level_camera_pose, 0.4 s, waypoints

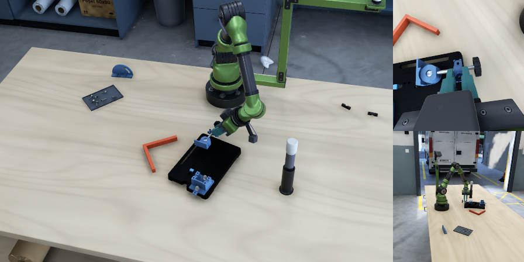R 14 1210 1237, -56 76 33, 53 2 85, 16. Camera 1287, -4 70 71, 100 5 0
R504803559444576533553502585016

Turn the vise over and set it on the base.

R504806559443574535552500585000
